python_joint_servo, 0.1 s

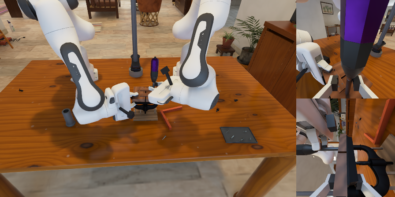R joints 1 38 18 122 79 82 -67, 455 -4 133, -40 92 0, 0 0 -100, 34. L joints 1 26 12 120 58 94 32, 455 84 204, -64 -75 -16, -76 65 0, 27. Camera 1118 3 669, -78 6 -63, 7 100 1
right.servo_j([0.024, 0.661, 0.317, 2.134, 1.378, 1.439, -1.171])
right.gripper.move(0.034)
left.servo_j([0.013, 0.458, 0.205, 2.099, 1.016, 1.647, 0.552])
left.gripper.move(0.027)

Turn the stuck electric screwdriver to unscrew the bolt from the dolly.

right.servo_j([0.024, 0.662, 0.317, 2.133, 1.378, 1.440, -1.171])
right.gripper.move(0.033)
left.servo_j([0.041, 0.565, 0.221, 1.920, 0.830, 1.787, 0.567])
left.gripper.move(0.026)
